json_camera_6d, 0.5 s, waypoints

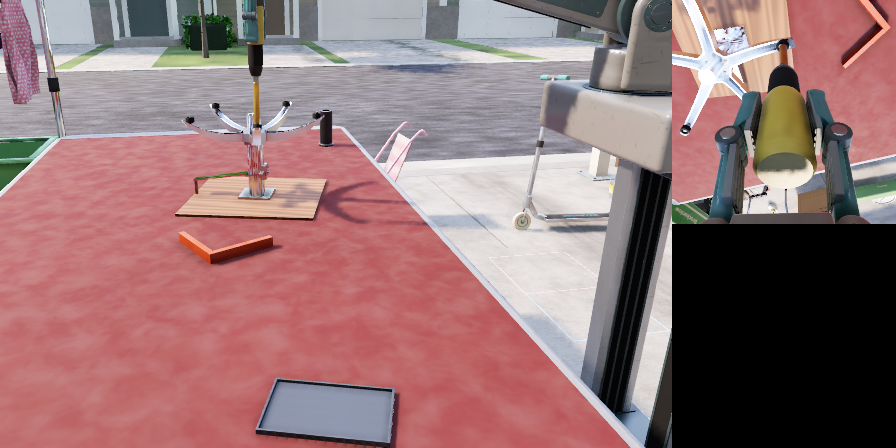R -154 -365 1148, -1 92 39, -17 38 -91, 34. Base. Camera 456, 0 -93 -36
{"arm": {"position": [-0.154, -0.365, 1.148], "rotation": [0.985, 0.076, -0.157, -0.174, 0.380, -0.909], "gripper": 0.034}, "base": [0.000, 0.000, 0.000]}

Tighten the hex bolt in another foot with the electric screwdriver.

{"arm": {"position": [-0.154, -0.366, 1.147], "rotation": [0.985, 0.078, -0.156, -0.174, 0.376, -0.910], "gripper": 0.020}, "base": [0.000, -0.001, 0.000]}
